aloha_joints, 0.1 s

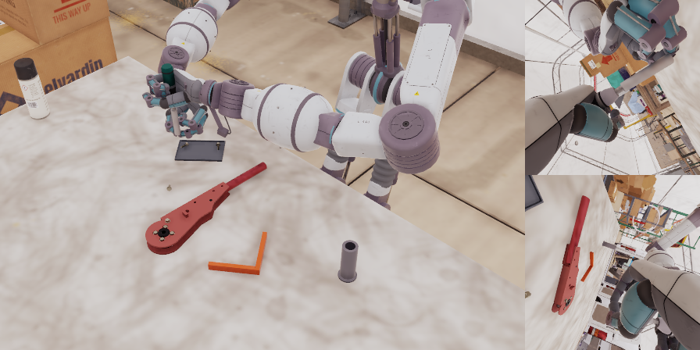R joints 9 55 -18 115 -62 31 27, 583 -213 954, 89 36 -28, -37 93 1, 0, tips 25 49 134, 28 65 134, 8 54 88. L joints 78 27 -91 108 -50 -18 28, 657 -242 1113, 87 -48 1, 48 87 -7, 0, tips 47 -77 128, 30 -51 80, 8 -50 80. Torso joints 547. Base. Camera 1337 900 1970, -52 -54 -66, -70 71 -3
[1.355, 0.473, -1.591, 1.878, -0.864, -0.311, 0.495, 0.00, 0.047, -0.077, 0.128, 0.030, -0.051, 0.080, 0.008, -0.050, 0.080, 0.149, 0.957, -0.308, 2.006, -1.078, 0.547, 0.479, 0.00, 0.025, 0.049, 0.134, 0.028, 0.065, 0.134, 0.008, 0.054, 0.088, 0.547, 0.000, 0.000, 0.000]

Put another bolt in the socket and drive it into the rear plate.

[1.394, 0.475, -1.608, 1.896, -0.814, -0.333, 0.488, 0.00, 0.046, -0.080, 0.126, 0.031, -0.059, 0.073, 0.008, -0.050, 0.079, 0.149, 0.956, -0.311, 2.004, -1.079, 0.547, 0.480, 0.00, 0.024, 0.054, 0.131, 0.028, 0.063, 0.134, 0.008, 0.054, 0.088, 0.547, 0.000, 0.000, 0.000]
